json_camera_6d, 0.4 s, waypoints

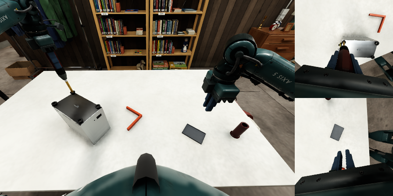R 226 30 426, 0 73 69, 1 69 -73, 12. L -407 -151 509, -1 73 68, 74 46 -49, 34. Base. Camera 601, 0 -73 -69
{"right": {"position": [0.226, 0.030, 0.426], "rotation": [1.000, -0.004, 0.007, 0.008, 0.686, -0.728], "gripper": 0.012}, "left": {"position": [-0.407, -0.151, 0.509], "rotation": [0.672, -0.501, 0.545, 0.741, 0.463, -0.487], "gripper": 0.034}, "base": [0.000, 0.000, 0.000]}

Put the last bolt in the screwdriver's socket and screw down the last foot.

{"right": {"position": [0.226, 0.030, 0.426], "rotation": [1.000, -0.004, 0.007, 0.008, 0.686, -0.727], "gripper": 0.012}, "left": {"position": [-0.407, -0.152, 0.506], "rotation": [0.672, -0.502, 0.545, 0.741, 0.462, -0.487], "gripper": 0.000}, "base": [0.000, 0.000, 0.000]}
